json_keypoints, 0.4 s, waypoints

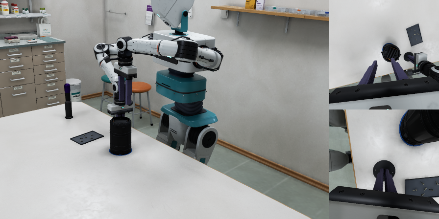R 355 -104 18, 0 0 -100, 100 -1 0, 7. L 438 99 279, 1 0 -100, 0 -100 0, 52. Base. Camera 1179 1447 805, -55 -76 -35, -82 57 4
{"right": {"points": [354.9, -104.0, 137.6, 341.8, -103.9, 17.6, 368.6, -104.3, 17.7]}, "left": {"points": [437.5, 99.4, 398.7, 438.5, 63.3, 278.8, 438.2, 135.0, 278.7]}, "base": [0.0, 0.0, 0.000]}

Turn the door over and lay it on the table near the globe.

{"right": {"points": [354.6, -104.2, 135.9, 334.4, -104.1, 15.8, 375.5, -104.7, 16.0]}, "left": {"points": [437.8, 99.4, 398.6, 438.7, 63.2, 278.7, 438.5, 135.0, 278.5]}, "base": [-0.1, 0.0, 0.000]}
